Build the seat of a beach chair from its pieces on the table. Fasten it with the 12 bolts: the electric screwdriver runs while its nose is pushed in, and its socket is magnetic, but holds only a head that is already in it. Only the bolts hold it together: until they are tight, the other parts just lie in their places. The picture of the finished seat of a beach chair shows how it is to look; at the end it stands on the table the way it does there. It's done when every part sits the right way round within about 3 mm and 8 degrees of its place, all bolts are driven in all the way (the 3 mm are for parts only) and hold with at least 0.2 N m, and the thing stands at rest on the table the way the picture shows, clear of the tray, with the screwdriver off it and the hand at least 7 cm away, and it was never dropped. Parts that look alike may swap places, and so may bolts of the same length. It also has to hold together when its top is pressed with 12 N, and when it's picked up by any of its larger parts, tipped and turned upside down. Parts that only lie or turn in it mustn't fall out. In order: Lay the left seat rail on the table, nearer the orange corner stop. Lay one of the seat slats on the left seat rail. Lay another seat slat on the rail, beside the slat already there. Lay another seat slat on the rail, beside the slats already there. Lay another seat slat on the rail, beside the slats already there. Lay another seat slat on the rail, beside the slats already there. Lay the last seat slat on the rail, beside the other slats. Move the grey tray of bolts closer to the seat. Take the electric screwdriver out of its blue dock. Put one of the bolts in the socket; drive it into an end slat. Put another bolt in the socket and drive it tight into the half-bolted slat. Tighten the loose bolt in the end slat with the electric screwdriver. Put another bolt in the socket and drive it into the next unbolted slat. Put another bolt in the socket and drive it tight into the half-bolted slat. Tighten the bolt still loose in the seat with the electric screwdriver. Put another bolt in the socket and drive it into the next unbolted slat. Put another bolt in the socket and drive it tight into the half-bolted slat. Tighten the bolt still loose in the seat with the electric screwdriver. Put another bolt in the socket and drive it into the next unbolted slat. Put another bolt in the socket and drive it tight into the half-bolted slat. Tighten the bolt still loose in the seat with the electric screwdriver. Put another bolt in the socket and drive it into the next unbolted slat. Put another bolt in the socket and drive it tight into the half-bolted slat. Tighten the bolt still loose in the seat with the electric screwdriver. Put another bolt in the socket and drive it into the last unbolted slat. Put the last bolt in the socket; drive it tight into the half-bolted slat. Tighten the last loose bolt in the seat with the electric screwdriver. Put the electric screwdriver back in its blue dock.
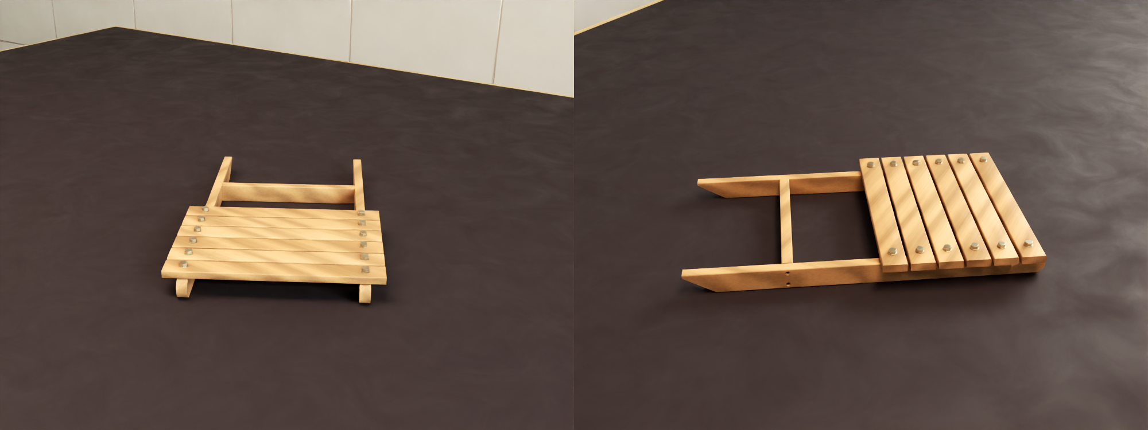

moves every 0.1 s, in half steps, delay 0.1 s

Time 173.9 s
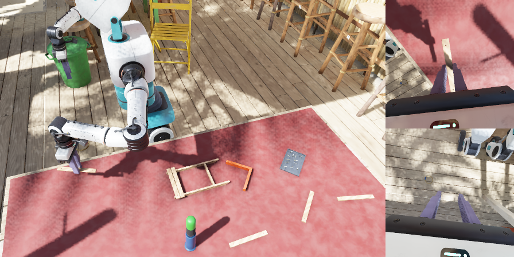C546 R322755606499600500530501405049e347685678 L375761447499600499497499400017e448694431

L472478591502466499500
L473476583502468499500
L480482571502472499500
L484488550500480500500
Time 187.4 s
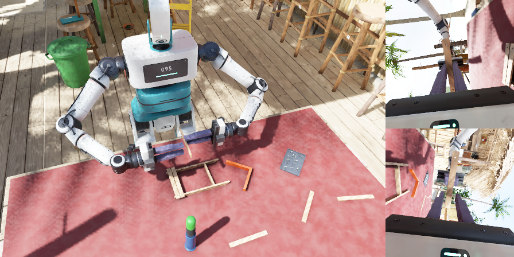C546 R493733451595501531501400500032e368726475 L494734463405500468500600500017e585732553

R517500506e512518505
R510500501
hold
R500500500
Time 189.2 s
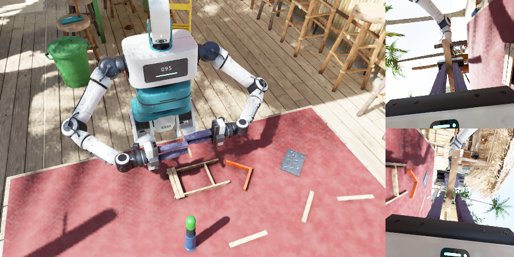C546 R496733453595501531501400500032e371732477 L494734463405500469500600500017e585732553

R500500500500500500468
hold
hold
hold
hold
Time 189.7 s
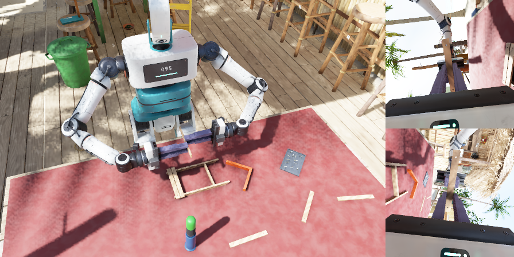C546 R496733453595501531501400499018e372732477 L494734463405500468500600500017e585732553

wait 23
L500500500500500500519
hold
hold
hold
hold
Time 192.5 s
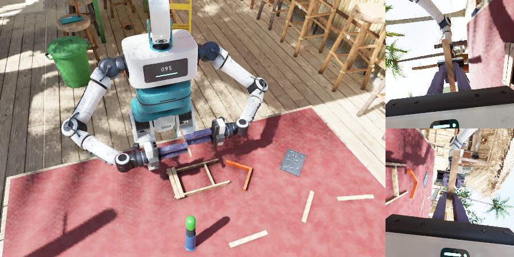C546 R496733453595501531501400500017e372732477 L494734463405500468500600500036e585732553

hold
L505500502
L515498506e501506513
R502502499 L531500510501500497500
R502504499499500503500 L549506519503500494500e513490532
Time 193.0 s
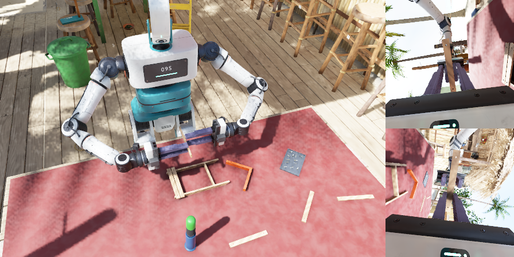C546 R496733453595501531501400499017e372732477 L495733463405500468500600500036e585732554

R504510498497500511500e500492496 L564512524506500481505
R510524497493500524500 L571522534511500462500
R515542494488500541500 L576530543516500446500
R517560493483500555500 L582538549521502434500
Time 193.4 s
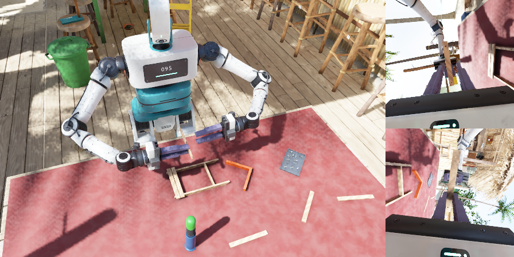C546 R498736453594510531510401502017e372730475 L508736469407517468516599506041e591724562

R516568491480500563500 L588542552523502426500
R514570488479500566500 L592544552524500423500
R511568487479500566500 L596542554524500423505
R511568487479502566500 L599538555524502423500
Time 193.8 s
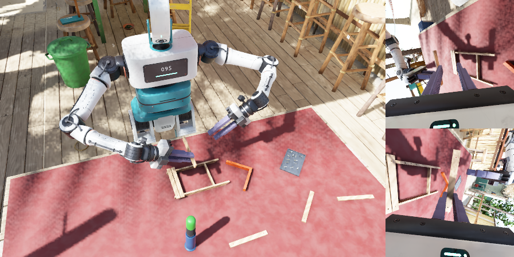C546 R502751451580554527552416516017e379714464 L526745481430567476564574521041e597706567

R508566486479502566500e603428459 L596532554523502426503
R508562486479502566500 L592528552522500428500
R508558486478500567500 L579522543520500437500
R507558487478500567500 L556512531514502456500
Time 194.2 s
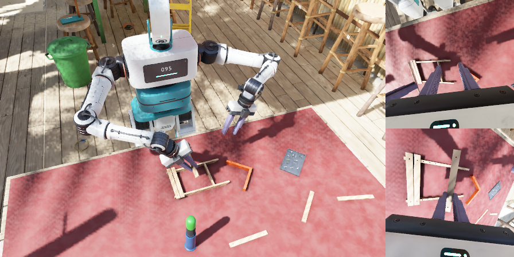C546 R504765448543589515585454527017e401699456 L547752493477597491592525531049e598702564

R507554487478500564500 L531508519509502475500
R507548487480500559500 L512504509505502488500e499494489
R504538491484500550500
R503528496488500536500
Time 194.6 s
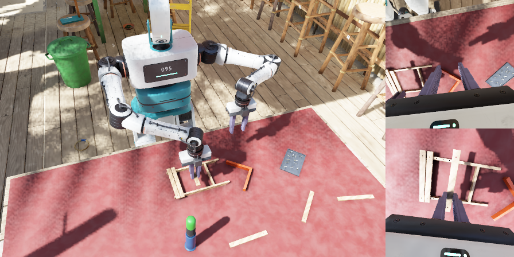C546 R505777445496600498595505530017e435695461 L555754498500600498595501531049e597701559

R503518501493500520500
R501508502498500508500
hold
hold
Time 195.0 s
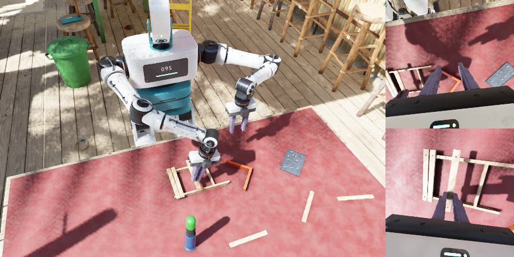C546 R506781444477597492593524529017e450698469 L555754498500600499595500531049e597701559

R501502502
hold
hold
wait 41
R492502498
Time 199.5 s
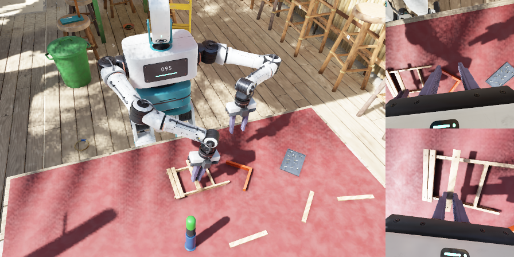C546 R506782444477597492593524529017e450698469 L555754498500600499595500531049e597701559

R481506494
R466510489
R454516487501498502500e463496479
R454520487
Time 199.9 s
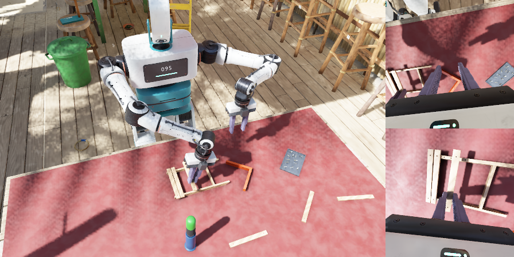C546 R500783442477597492592524529017e445698466 L555754498500600499595501531049e597701559

R465520490
R477518495
R486510496
R495506498
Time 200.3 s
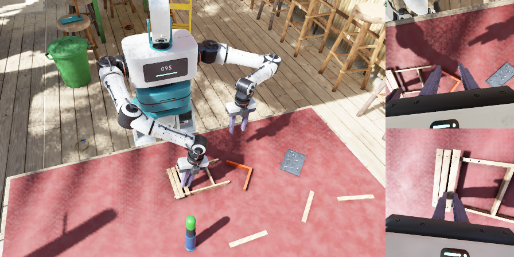C546 R493787440477597492592524530017e439698463 L555754498500600499595501531049e597700559

hold
R500500500
hold
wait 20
R500502500499500503500
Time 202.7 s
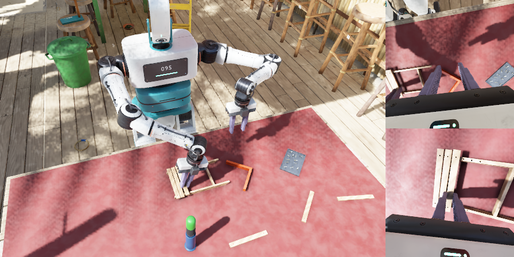C546 R493788440477597492592525530017e438699463 L555754498500600499595500531049e597700559

R499504498
R499504498
R497504499500500500504
hold
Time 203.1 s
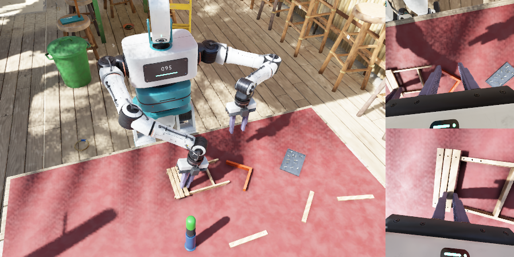C546 R493788440476597492592526530017e439699463 L555754498500600499595500531049e597700559

R500502500500500500514
hold
hold
R501500502500500500491
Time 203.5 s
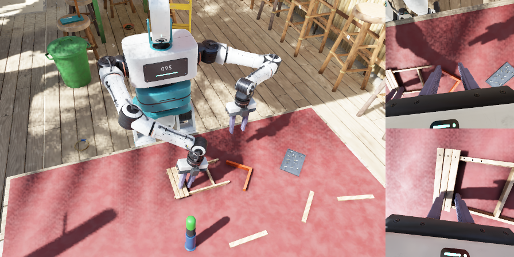C546 R493789440476597492592526530031e439699463 L555754498500600499595500531049e597700559

hold
hold
hold
hold
R500500500500500500505
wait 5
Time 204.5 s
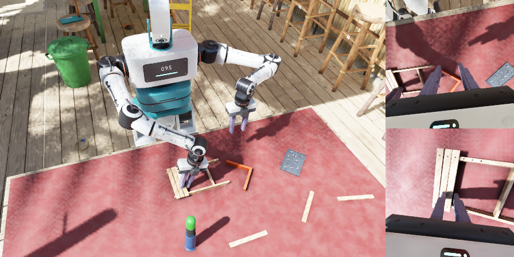C546 R493789440476597492592526530022e439699463 L555754498500600499595500531049e597700559

hold
hold
R499500498500500500503
hold
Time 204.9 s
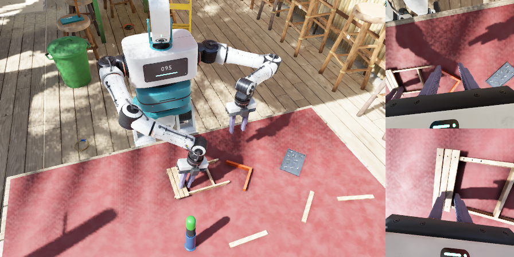C546 R493789440476597492592526530027e439699463 L555754498500600499595500531049e597700559

R500500500
hold
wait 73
R500494500
R503486501
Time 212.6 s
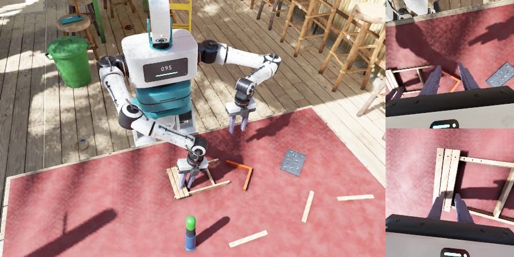C546 R493789440475597492592526530030e439699463 L555754498500600499595500531049e597700559

R505474502
R506460503500500500504
R496452505
R477454508501500497500e464462484
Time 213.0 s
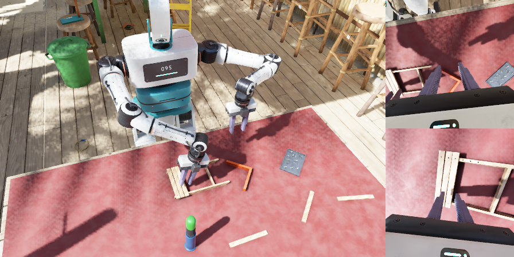C546 R494782440476597492592526530030e439696463 L555754498500600499595501531049e597700559

R453460510502500495500 Le500502500
R432468513503500494506
R420472517503500494500e400470480
R416472517503502494503
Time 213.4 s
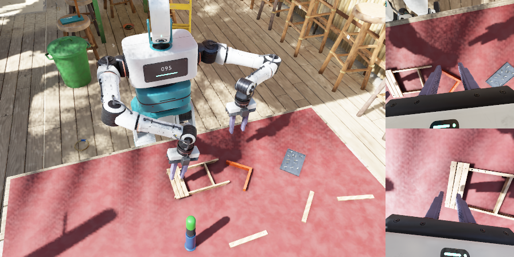C546 R482773443480598492593521531036e425689458 L555754497500600499595501531049e597701559

R412474519505502493500
R414474518505500493500
R414476518503500494500
R416476517503500494505e399482519
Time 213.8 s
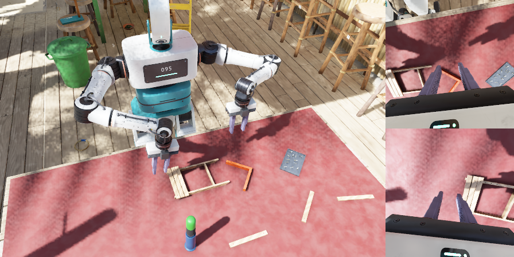C546 R463767446486599494594515531039e401684456 L555754497500600499595501531049e597701559

R416474517505500493500
R416474517505502493503
R416476517503502494500
R416474517503500494500
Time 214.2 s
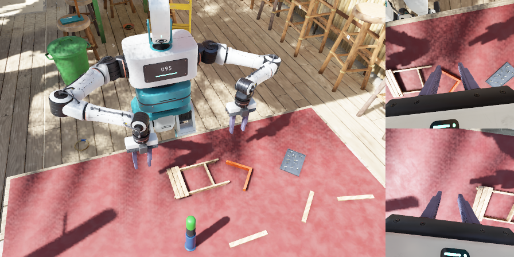C546 R444762449493600497595508530047e378681462 L555754498500600499595501531049e597701559

R420474517503500494500
R425476516503500494503
R439482513503500496500
R459488509502500499500
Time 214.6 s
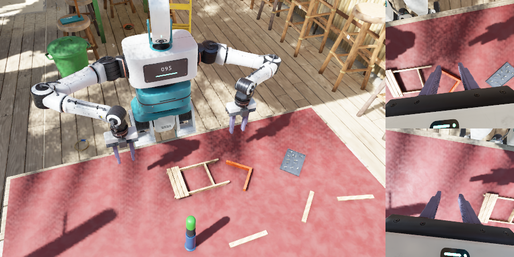C546 R427756453499600498595502530050e357683474 L555754498500600499595501531049e597701559

R478494505502500499500
hold
hold
hold
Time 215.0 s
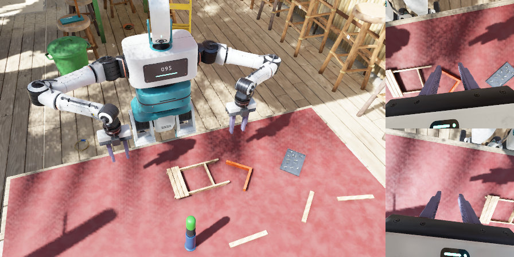C546 R423755454500600499595501531050e351684479 L555754498500600499595501531049e597701559

hold
hold
hold
B492500500
B479500500
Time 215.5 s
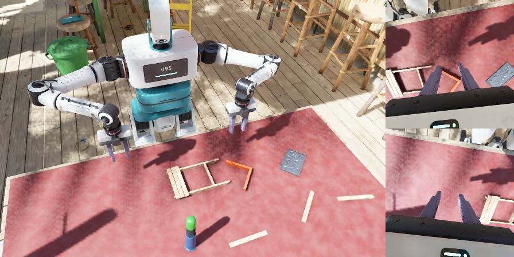C546 R423755454499600499595501530050e351684479 L555754498500600499595500531049e597701559

B468500500
B467500500
R500498500 B477500500
B492500498
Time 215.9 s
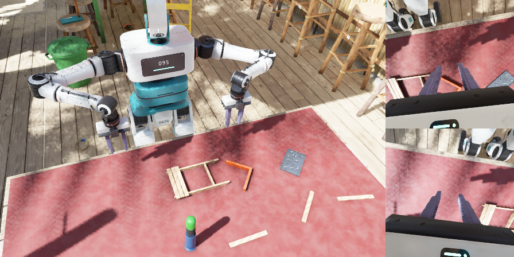C546 R419755466499600499595501530050e348684490 L551753510500600498595500531049e594701570

R496502497501502502500 L498502492 B501500491
R485502502501504502500 L490502482500504500500 B502500480
R472500511500508500500 L480500477500508500500 B501500468
R464500518499510498500 L475498475500508500500 B500500457
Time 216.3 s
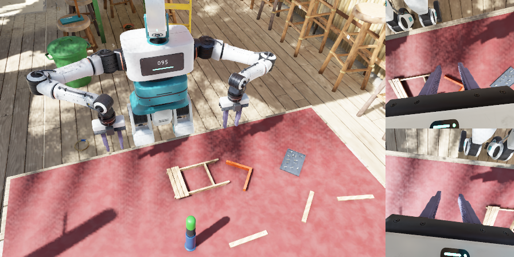C546 R412755469499600499597502524050e344684496 L546754504500600499597501525049e592701566

R466500517500510500500 L476500472500508500500 B500500448
R470500516502508499500 L475500475500508500500 B500500441
R475500516502508499500 L475500480500508500500 B500500435
R477500517500506500500 L480500484500508500500 B499500429
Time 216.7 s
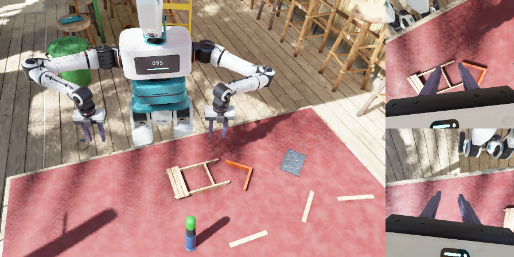C546 R388755482499600499600501501050e328686522 L527754485499600499600501502049e585703537

R481500515501506502500 L482500487500506500500 B499500425
R487500514501504502500 L484500493499504498500 B500500424
R493500508500502500500 L490500494 B500500424
B500500425
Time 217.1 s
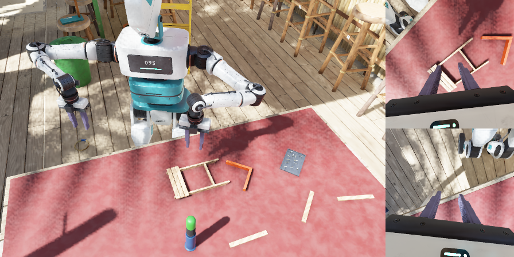C546 R365755504499600500597501474050e318687558 L500754470500600499597500475049e569704505

R502500499 L501498502 B500500429
R505500493501498502500 L508500502 B500500434
R507500487501496502500 L515500503499496503500 B500500440
R509500484500496500500 L520500503501494502500 B500500448
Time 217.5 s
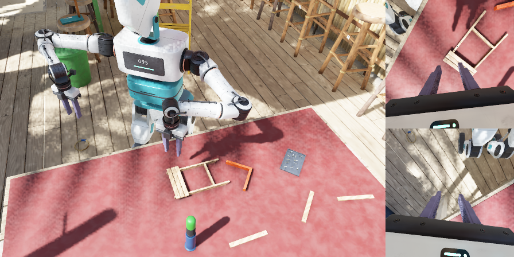C546 R352755524499600500589501455050e317687589 L477754463500600499589500455049e550704482

R511500478500494500500 L525500504500494500500 B500500458
R512500473500492500500e497484465 L530500504500494500500 B500500468
R515500469500492500500 L534500504500492500500 B500500479
R515500465500492500500 L537500505500490500500 B500500490
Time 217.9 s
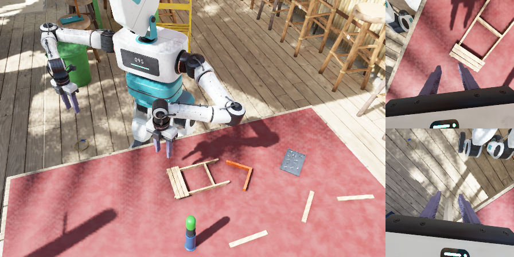C546 R349755532499600500586501449050e319685601 L469753462499600499586501449049e542703472

R513500465500490500500 L537502505500490500500
R513500470500492500500 L531500503500492500500
R510500481500496500500 L520500503
L510500501500498500500
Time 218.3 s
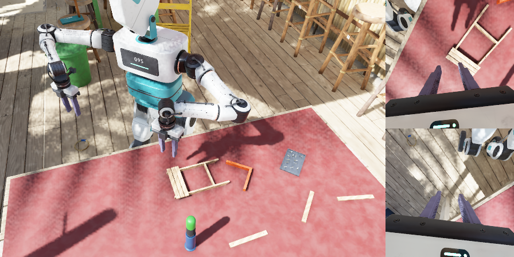C546 R351755526499600500588501453050e319683595 L475754463499600499589500454049e548701475

R501500497
hold
L500500500
R499500498500498500500
hold
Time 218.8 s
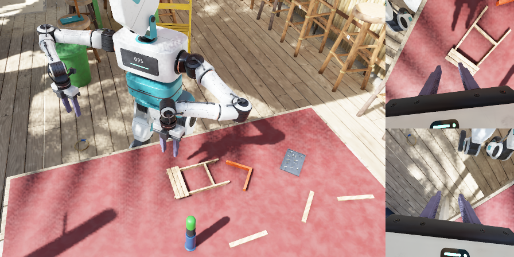C546 R352755525499600500588501453050e319683593 L476754463499600499589500455049e549701476

R500500500
hold
hold
L509502491497498499500
L521506479495494498504
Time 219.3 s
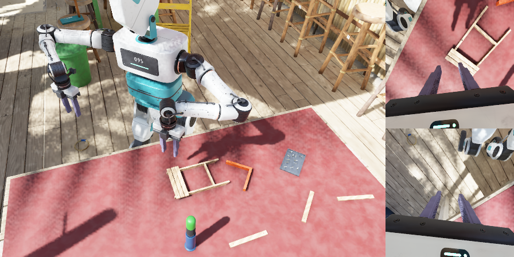C546 R352755525499600500589501454050e319683593 L476754462499600499589500455049e549701476

L539512463492488498500
L555518447489484497500
L565520437485482497500
L569520430482482496500
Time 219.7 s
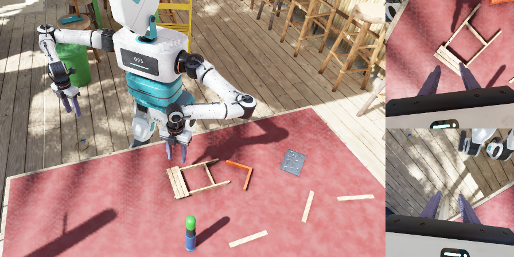C546 R352755525499600500589501454050e319683593 L486757453502600492593495464053e555700480

L571520429482480496500
L571520429483480498500
L571520429483480498500
L571520429481480499500
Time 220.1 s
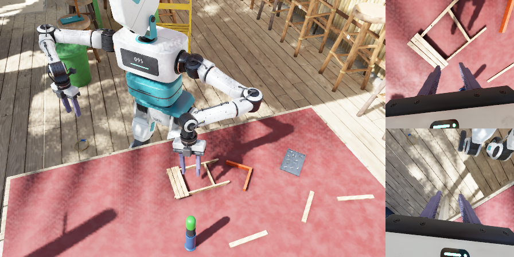C546 R352755525499600500589501454050e319683593 L502761438506598480597490479053e562697488

L569520430481480499500
L569520430481482499500
L568518428479482500500
L570518427480482502500
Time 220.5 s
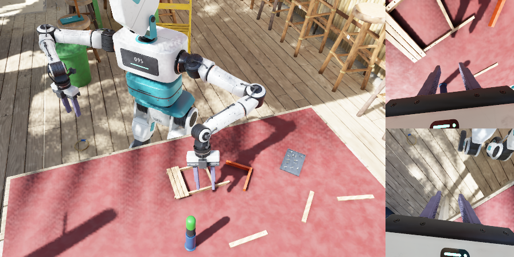C546 R352755525499600500589501454050e319683593 L517766422511594468599487496053e566696492

L571520429480480502500
L569520430479480503504
L569520430479482503500
L571518429480484504500
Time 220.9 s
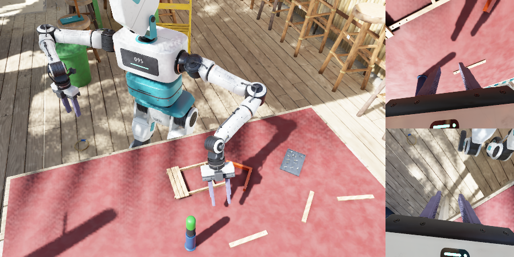C546 R352755525499600500589501454050e319683593 L533770407515589456599489512053e568695494

L571520429480484504500
L569518430480482504500
L564518433480484504500
L560516435481486506500
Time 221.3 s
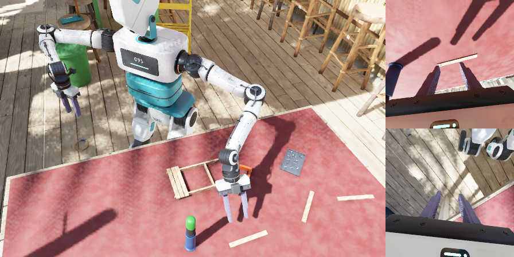C546 R352755525499600500589501454050e319683593 L549775392519582446596495526057e567697493

L547512449484488504500e488510486
L531508465489492504503
L513502482492496502500
hold
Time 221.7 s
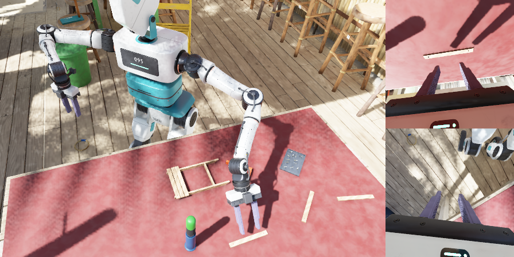C546 R352755525499600500589501454050e319683593 L559777382521577439594500533057e564700491

hold
L500500500500500500496
hold
hold
L500500500500500500506
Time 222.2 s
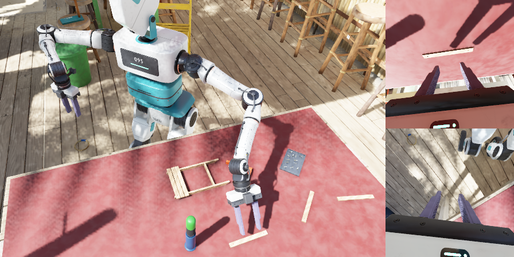C546 R352755525499600500589501454050e319683593 L559777382521576439594501533060e564700491

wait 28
L499502498
L501508493
L504516482
L509528470
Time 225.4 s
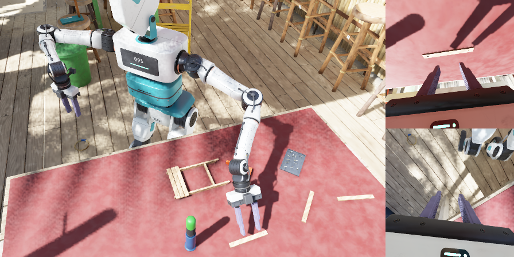C546 R352755525499600500589501454050e319683593 L559778381521576439594501534056e564701490

L511536462
L508540466
L506540474
L503534489
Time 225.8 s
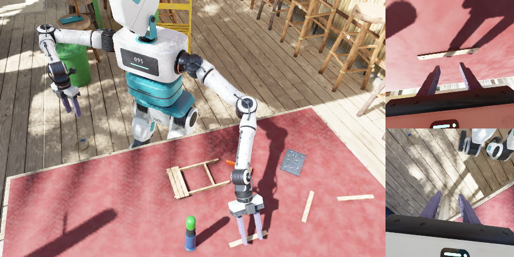C546 R352755525499600500589501454050e319683593 L561785374521576439594501533056e557707484

L499526503500500500500
L497514511
L495506516
L492502523
